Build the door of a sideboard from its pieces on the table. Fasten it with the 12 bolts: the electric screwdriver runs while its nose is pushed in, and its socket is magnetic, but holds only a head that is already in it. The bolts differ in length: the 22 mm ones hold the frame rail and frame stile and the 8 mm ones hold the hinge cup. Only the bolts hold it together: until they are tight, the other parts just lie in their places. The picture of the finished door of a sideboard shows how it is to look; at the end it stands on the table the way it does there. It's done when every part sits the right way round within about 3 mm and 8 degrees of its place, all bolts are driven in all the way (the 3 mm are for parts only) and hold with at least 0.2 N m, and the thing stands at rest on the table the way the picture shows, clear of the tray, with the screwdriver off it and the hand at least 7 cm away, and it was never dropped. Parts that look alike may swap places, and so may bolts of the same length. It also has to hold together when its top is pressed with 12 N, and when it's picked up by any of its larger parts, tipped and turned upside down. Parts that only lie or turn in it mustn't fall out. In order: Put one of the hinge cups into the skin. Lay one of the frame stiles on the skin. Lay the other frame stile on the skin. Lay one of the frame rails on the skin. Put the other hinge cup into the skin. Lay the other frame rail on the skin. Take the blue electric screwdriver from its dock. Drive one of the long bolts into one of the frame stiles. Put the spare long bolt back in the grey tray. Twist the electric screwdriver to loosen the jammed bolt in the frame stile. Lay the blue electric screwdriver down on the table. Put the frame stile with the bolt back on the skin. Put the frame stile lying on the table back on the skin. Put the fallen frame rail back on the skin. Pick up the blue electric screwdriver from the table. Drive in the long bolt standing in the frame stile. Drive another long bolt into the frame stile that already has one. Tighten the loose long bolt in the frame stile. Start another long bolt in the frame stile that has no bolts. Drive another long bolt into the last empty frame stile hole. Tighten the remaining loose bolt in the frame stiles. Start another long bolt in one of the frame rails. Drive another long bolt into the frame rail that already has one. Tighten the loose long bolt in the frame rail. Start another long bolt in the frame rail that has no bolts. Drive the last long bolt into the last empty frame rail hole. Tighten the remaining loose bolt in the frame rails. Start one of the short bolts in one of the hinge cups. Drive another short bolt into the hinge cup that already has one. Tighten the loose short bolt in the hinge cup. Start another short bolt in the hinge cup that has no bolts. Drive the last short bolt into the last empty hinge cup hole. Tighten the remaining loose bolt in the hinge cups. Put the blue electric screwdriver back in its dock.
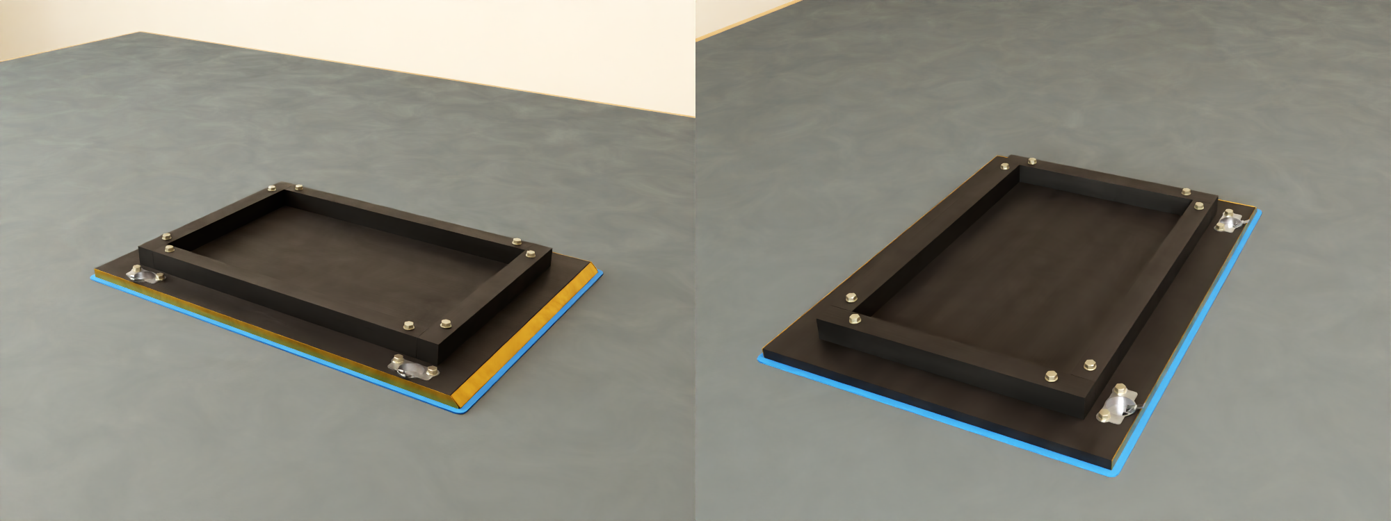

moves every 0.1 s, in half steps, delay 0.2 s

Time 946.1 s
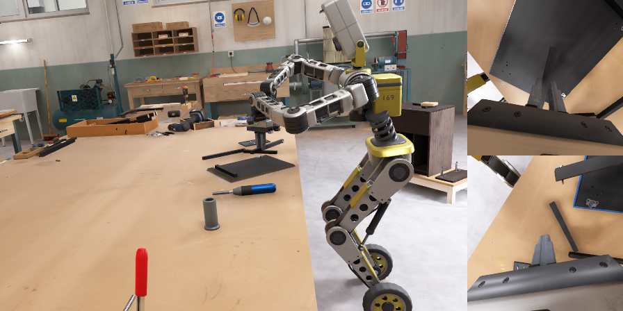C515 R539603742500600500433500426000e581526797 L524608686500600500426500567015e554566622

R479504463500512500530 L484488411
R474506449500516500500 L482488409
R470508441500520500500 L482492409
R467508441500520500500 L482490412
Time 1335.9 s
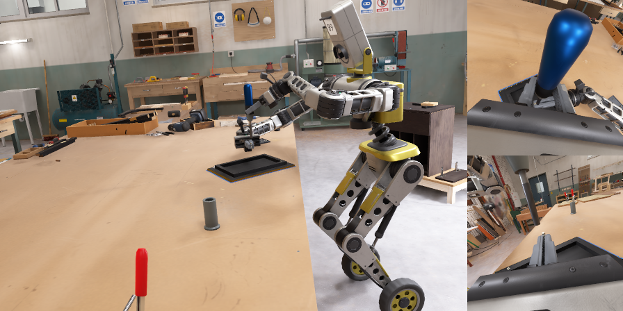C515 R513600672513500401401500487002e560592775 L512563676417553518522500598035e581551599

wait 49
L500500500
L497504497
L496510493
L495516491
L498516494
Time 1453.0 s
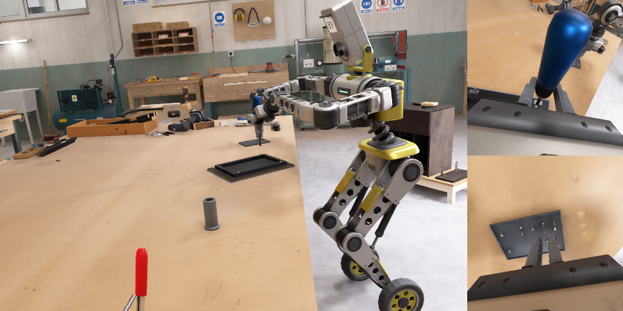C515 R529619796500600500592500540013e596554820 L523581709461553575589499546035e578561605

R495516515500506500500
R495516512
R497514505
R498512501
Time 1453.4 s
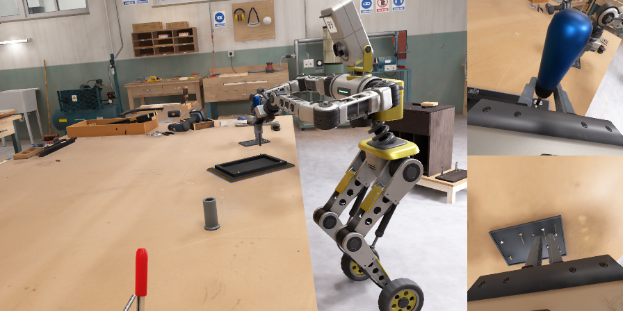C515 R528621798500600500593500537013e596554819 L523581709461553575589499546035e578561605

R500510500
R500508500
R500506500
hold
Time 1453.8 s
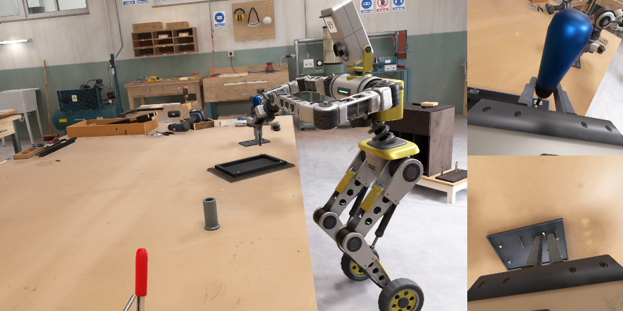C515 R527624798500600500593500537013e595554819 L523581709461553575589499546035e578561605

hold
R500502500500500500497
R500502500500500500507
R499502498500500500497
hold
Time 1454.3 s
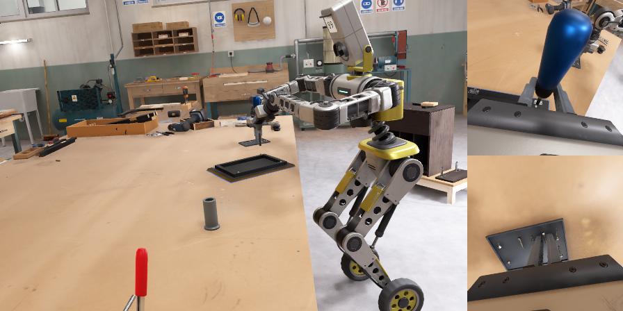C515 R527624798500600500593500537009e595554819 L523581709461553575589499546035e578561605

hold
R501502502500500500497
hold
R500502500
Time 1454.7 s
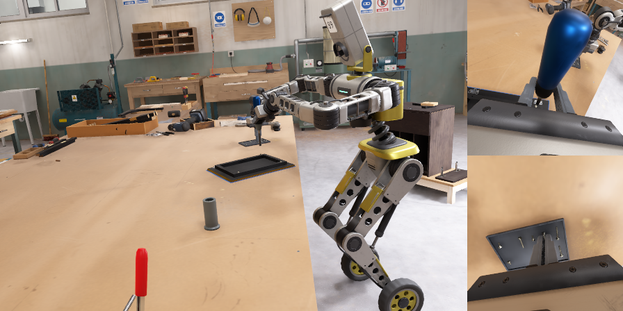C515 R527624798500600500593500537002e595554819 L523581709461553575589499546035e578561605

hold
hold
R500502500500500500507
hold
hold
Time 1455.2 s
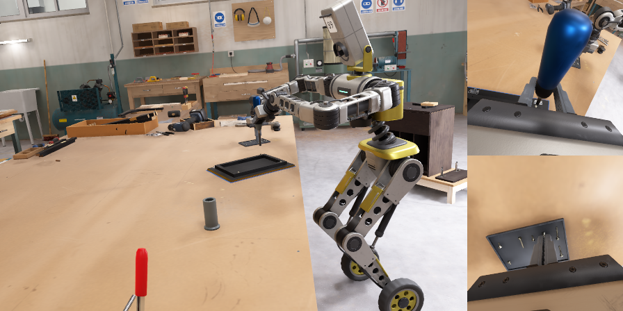C515 R527624798500600500593500537002e595554819 L523581709461553575589499546035e578561605

hold
R503502500500500500507
hold
hold
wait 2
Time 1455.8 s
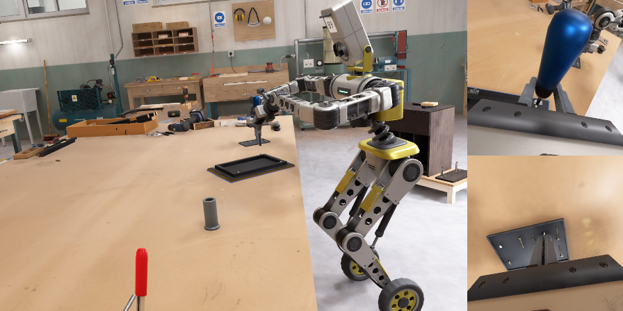C515 R527624798500600500593500537002e595554819 L523581709461553575589499546035e578561605

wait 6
R500502500
hold
R500500500 L499496496500498500500
R500492500 L495490485498490501500
R502476499 L489480469497478500500
R502454496499498498500 L484468451497462497500
R499438490496492498500 L477454430497448497500
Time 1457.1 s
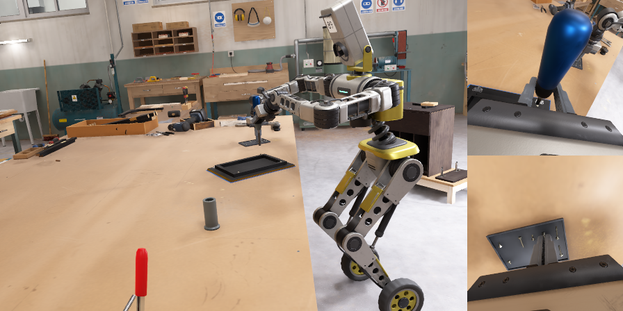C515 R527623798500600500593500537002e595554819 L522579707457554573586500551035e578561604

R497426476489480499500 L473444417497438500500
R497422457482466500500 L470440410500434503500e508458485
R494420439473454502500e488492495 L469444413501434504500
R493420424470444505500 L473454420502442506500
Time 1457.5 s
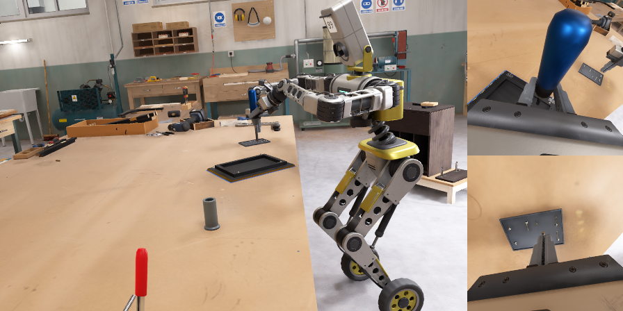C515 R527609794501600494588502547002e596553819 L517570692434556550560500580035e580554600

R492424420467440508500 L481474442502456506500e501482502
R489422414465440512500e470488486 L489486459501470504500
R491428413465442515500 L496502480501484502500
R490432409463444519500 L499504493
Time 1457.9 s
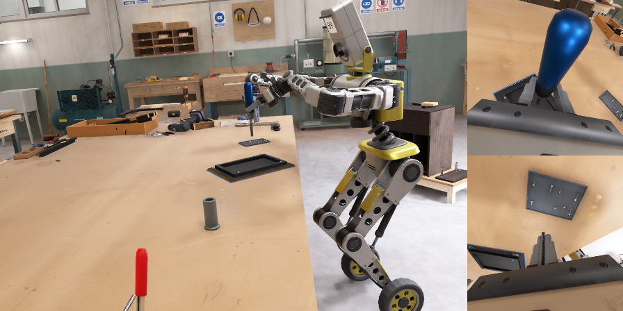C515 R525593779503596473562519576002e592552818 L512562677418552522526500597035e581548599

R491440404463446521500
R490444400463446524500
R489452399462448530500 L500498500
R486462396462452533500e467496481
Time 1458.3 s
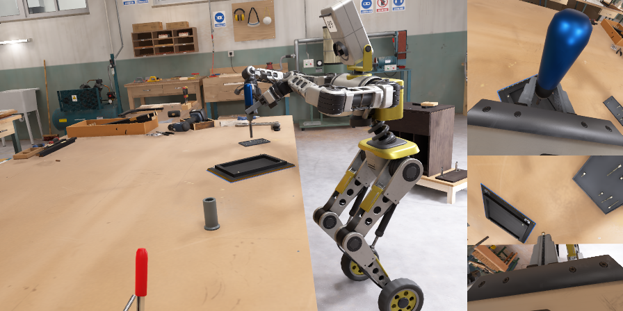C515 R523579759506587450523547585002e585549815 L512563676417552519522499598035e581548599

R486474393462454536500 Le498506501
R488484389460456537500
R485496388460458540500
R484506390461462544500
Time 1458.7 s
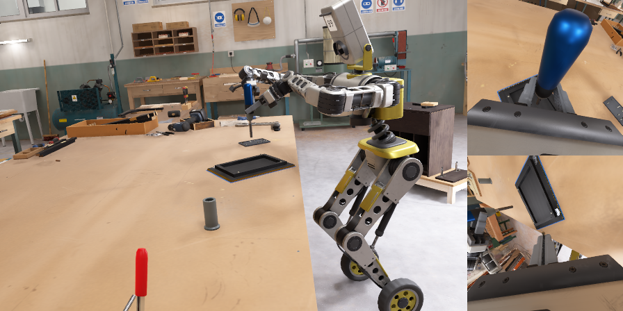C515 R521571736509572431480569569002e577549810 L512563676417552519522500598035e581548599

R485518391461466547500e464528470
R486526396460468548500
R486536401461470550500
R485546407459474551500
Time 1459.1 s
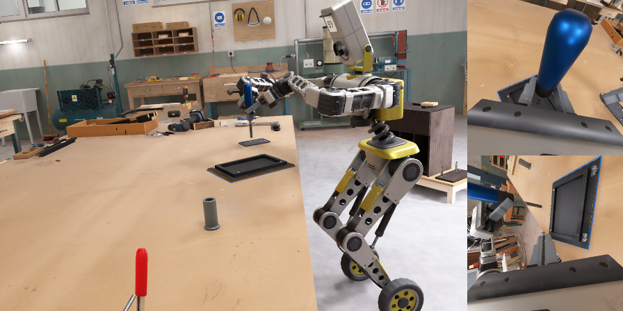C515 R518573712511553416441572537002e569554804 L512563676417552519522500598035e581549599

R485554410459478554500
R485558415459482554500
R487562421461486555500
R490566427461490555500
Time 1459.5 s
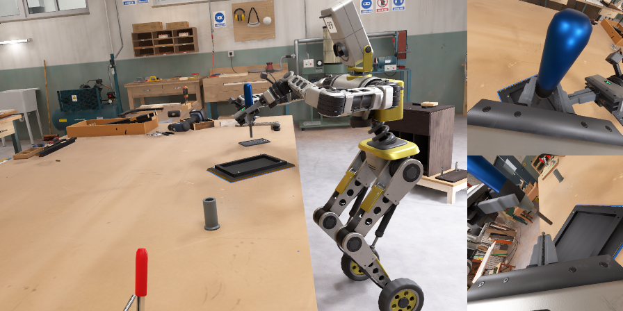C515 R515581695512533406416554508002e562567795 L512563676417552519522500598035e581549599

R492564433462494551500
R494556441469496543500
R496540459479498531500
R499522477487500519500
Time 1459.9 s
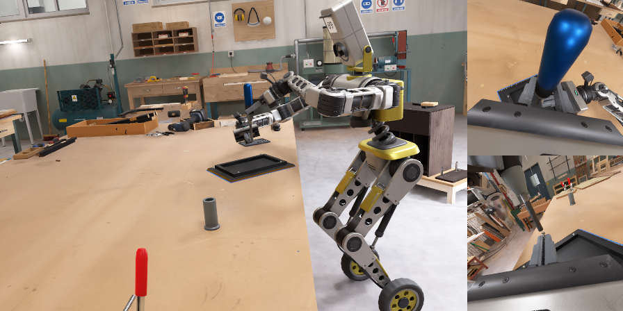C515 R513594679513509401402517489002e560586781 L512563676417552519522500598035e581549599

R501508492495500510500
R500502497
hold
hold
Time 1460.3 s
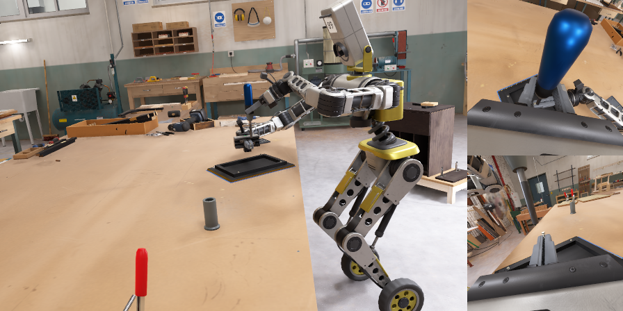C515 R512600673513500401401500487002e561594773 L512563676417552519522500598035e581549599

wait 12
L499502498
L496508495
L493516492
L493516492
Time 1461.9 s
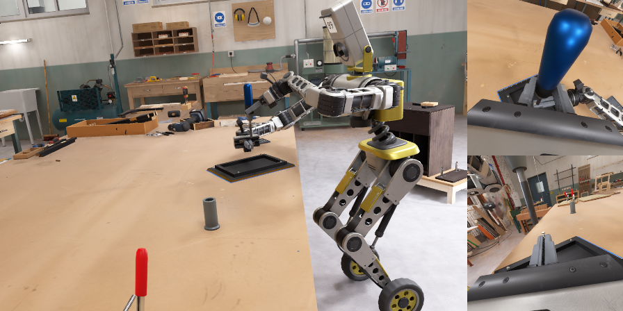C515 R512600673513500401401500487002e561594772 L512563676417552519522500598035e581549599

L496516495
L497512497
L499510498
L499508498
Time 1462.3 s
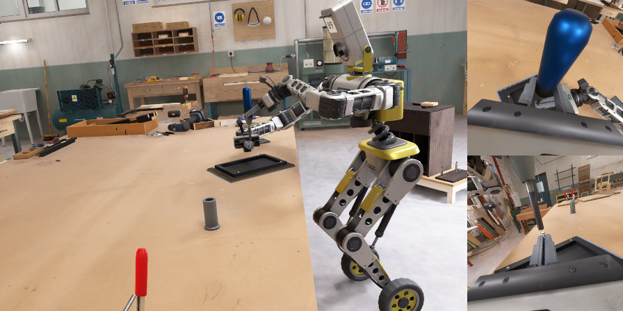C515 R512600673513500401401500487002e561594772 L510567674417552519522500598035e581552598

L502508499e502498499
L502508499
R502494499 L502508499
L502508499
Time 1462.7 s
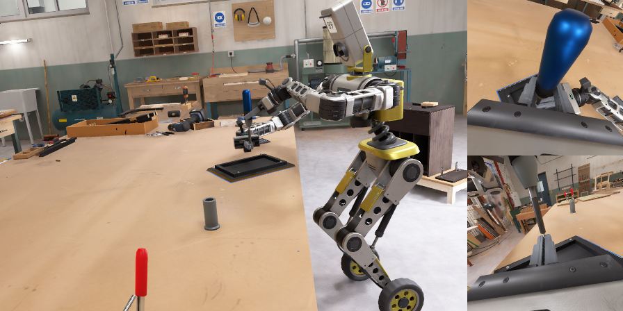C515 R512601673513501401401500487002e561593773 L510569674417552519522499598035e582552598

L500510500499500498500
L500512500
R500494500497500500507 L499512498
R500494500497500500490 L499510498
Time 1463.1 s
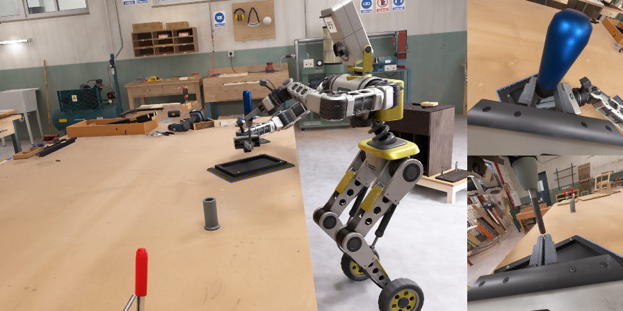C515 R512601673513501401401500487003e561593773 L510570674417552519522499598035e582553597

hold
hold
hold
L502504499
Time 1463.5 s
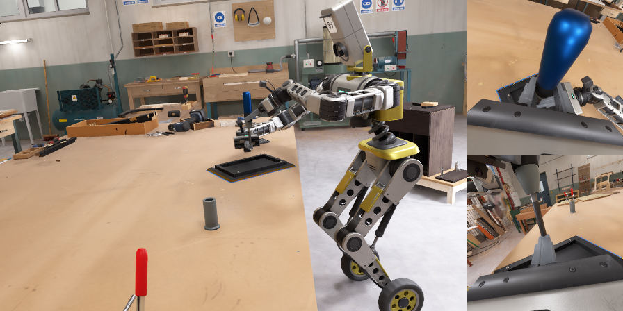C515 R512601673513501401401500487000e561593772 L510571674417552519522500598035e582553597

L503500500
L501498502
L500498503
L500498500500500500500
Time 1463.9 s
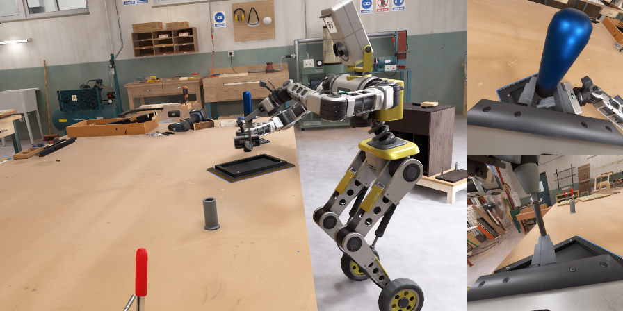C515 R512600673513501401401500487000e561593773 L510570674417552519522500598035e582553597

hold
L500500500
hold
hold
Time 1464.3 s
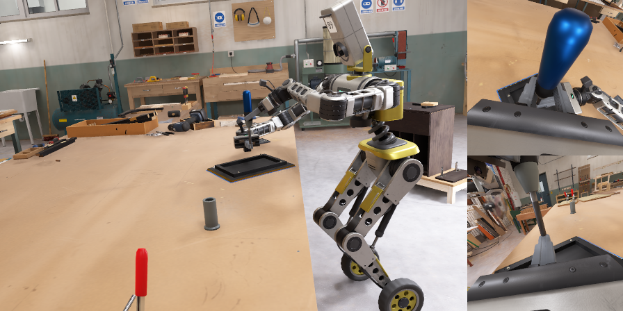C515 R512600673513500401401500487000e561593773 L510570674417552519522500598035e582553597

hold
hold
hold
hold
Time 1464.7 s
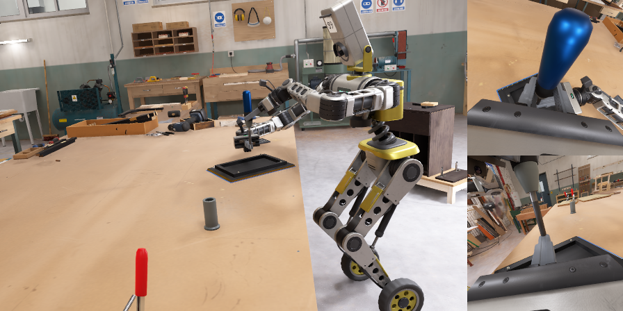C515 R512600673513500401401500487000e561593772 L510570674417552519522500598035e582553597

hold
R500500500500500500514
hold
hold
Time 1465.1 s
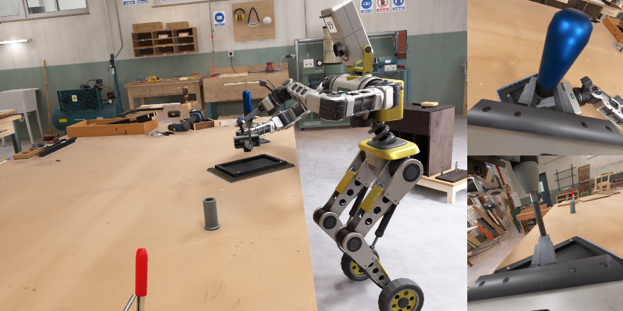C515 R512600673513500401401500487000e561593773 L510570674417552519522500598035e582553597

hold
hold
L500494500
L500492500
hold
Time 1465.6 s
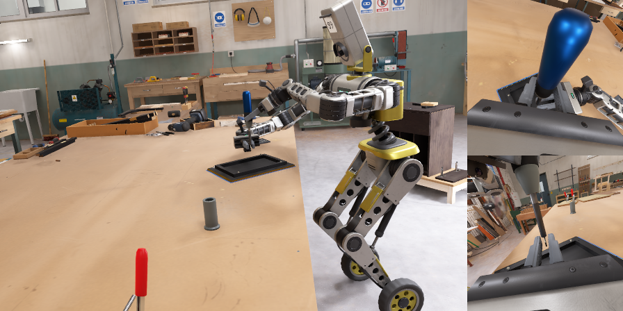C515 R512600673513500401401500487014e561593772 L510570674417552519522500598035e582553597

L500496500
hold
hold
hold
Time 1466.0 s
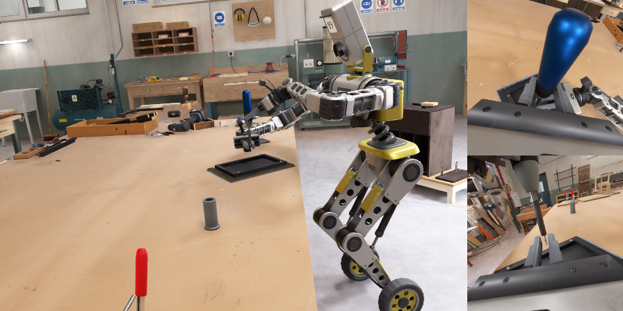C515 R512600673513500401401500487014e561593772 L510569674417552519522500598035e582553597

hold
hold
hold
hold
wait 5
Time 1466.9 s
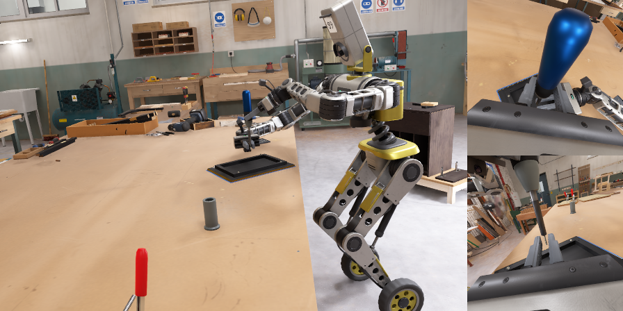C515 R512600673513500401401500487014e561593772 L510569674417552519522500598035e582553597

hold
hold
hold
hold
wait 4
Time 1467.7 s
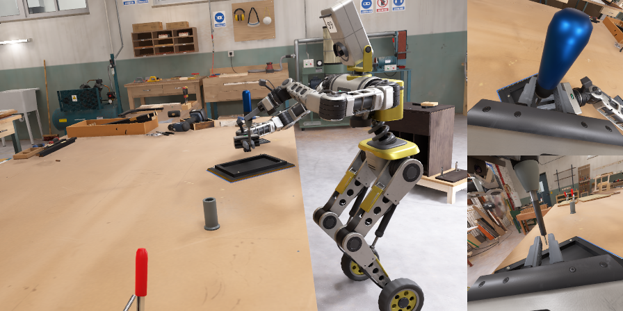C515 R512600673513500401401500487014e561593772 L510569674417552519522500598035e582553597

hold
hold
hold
hold
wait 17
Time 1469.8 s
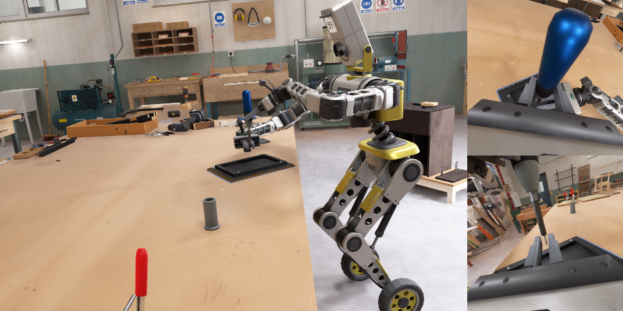C515 R512600673513500401401500487014e561593772 L510569674417552519522500598035e582553597

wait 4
R500500503
R501500510 L500496500
R501500523 L500494500
R501500541504498502500 L494490502500502500500
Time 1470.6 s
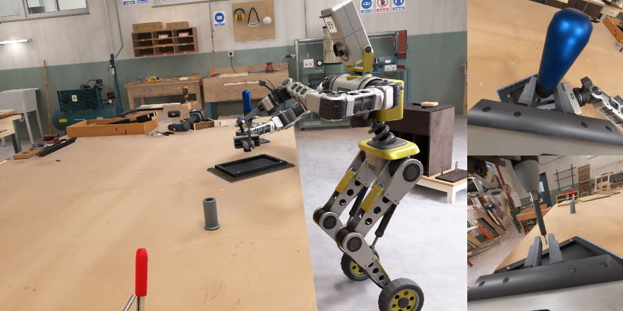C515 R512600673513500401401500487014e561593773 L510569674417552519522500598035e582553597

R500502561513498502497e505474546 L484492503500506500500
R503506580521496503500 L466498506500512500500
R509510590528494505497 L447508509500520500500
R513512597535492507500 L430516511500526500500
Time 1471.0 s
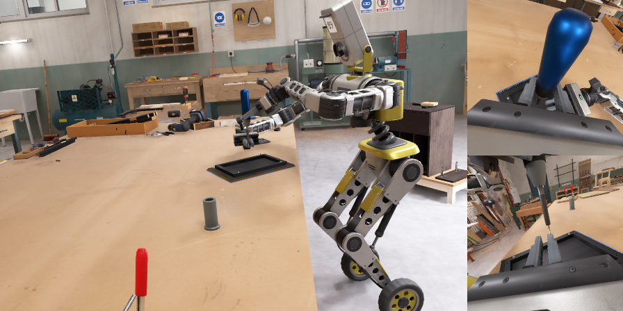C515 R512600681513504401401500487011e563591779 L508568674417553521524500597035e581552598

R518514601538492507503 L418522513500530500500
R521512604538492507500 L412526515500532500500
R522512605538492507500 L414526517500532503500
R519510605539492506500 L421526513501530504500
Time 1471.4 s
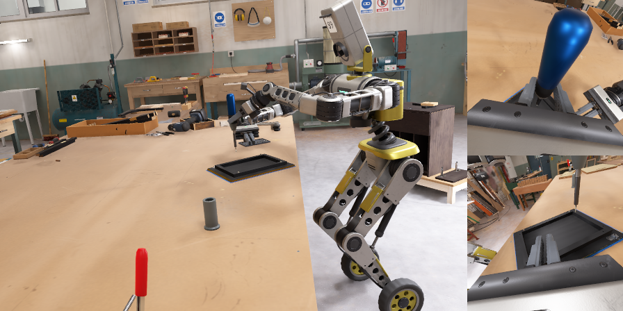C515 R515603704517532407402499481008e566581793 L491573677424554537543500590035e579554601

R518508606539490506500 L437528510503524503500
R516508608539490506500 L457530505503516503500
R516510610539490506500 L476528505500510503500
R519512611539490506500 L490518504
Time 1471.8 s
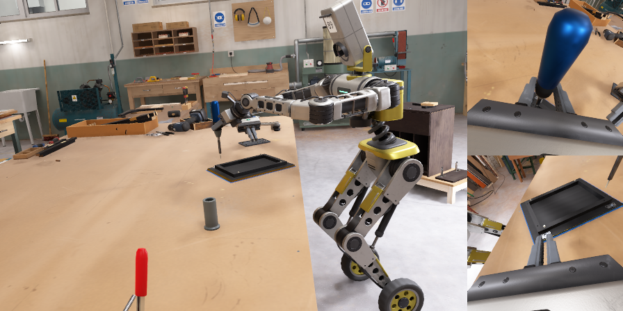C515 R519605727520557421403501475008e571571803 L476579679432553552560499580035e574558611

R519510611538490507500 L498510501
R516510610538490507500
R516508610539490506500
R516508610539492506500
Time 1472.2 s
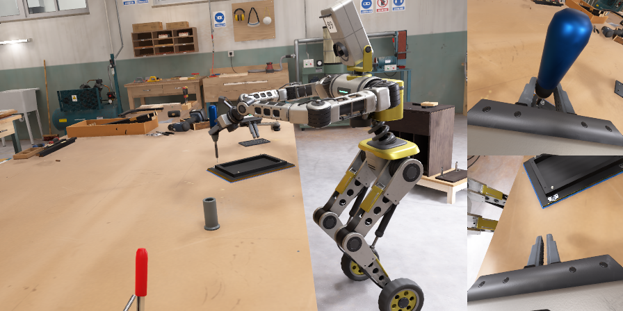C515 R523608751522578441405504470008e577564809 L474583680433552553563500578035e573561615

R518506612539492506500
R518508612539490506500
R518506612539490506500
R518506612539490506500
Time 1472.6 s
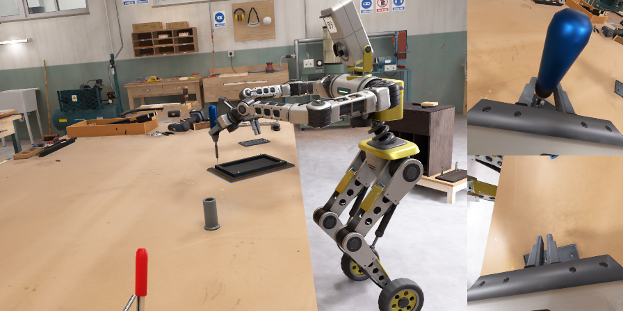C515 R526609772521591464406508466008e583560814 L474583680433552553563500578035e573561615

R518506609538490504500
R513512595534492502500
R508518573527494503500
R502526546518496503500
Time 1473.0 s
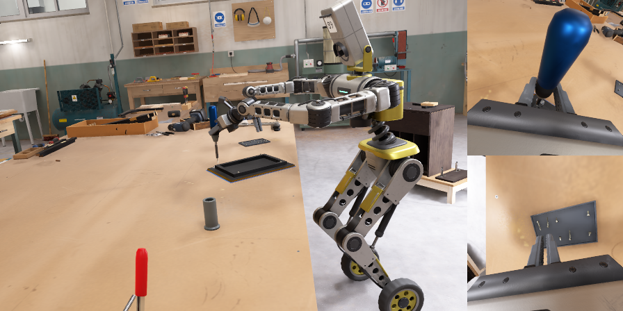C515 R529611795519598492408514463008e589557817 L474583680433552553563500578035e573561615

R503530524510498502500
R501526507
R501516502
hold
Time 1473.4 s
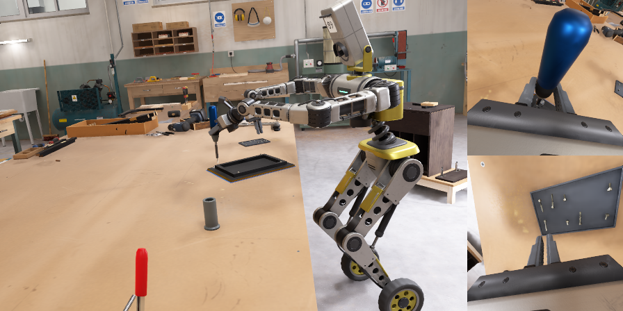C515 R531616807517598507409518462008e592557818 L474583680433552553563500578035e573561615

hold
hold
hold
hold
hold
